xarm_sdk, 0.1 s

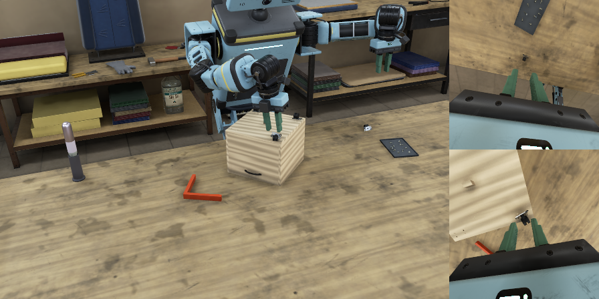R 664 -158 983, 0 14 -99, 77 63 9, 29. L 443 396 1041, 0 0 -100, 1 -100 0, 27. Base. Camera 1904 -674 1622, -85 23 -47, 29 96 -5
right.set_servo_cartesian([664.1, -158.0, 982.6, 174.7, -6.3, 129.7])
right.set_gripper_position(228)
left.set_servo_cartesian([443.3, 396.2, 1040.5, 179.9, 0.0, 0.7])
left.set_gripper_position(205)
base.move(0.0, 0.0, 0.0)

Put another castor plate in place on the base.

right.set_servo_cartesian([664.2, -158.2, 978.5, 172.4, -4.4, 144.2])
left.set_servo_cartesian([443.2, 396.0, 1040.6, 179.8, 0.1, 0.7])
base.move(-0.1, -0.1, 0.0)
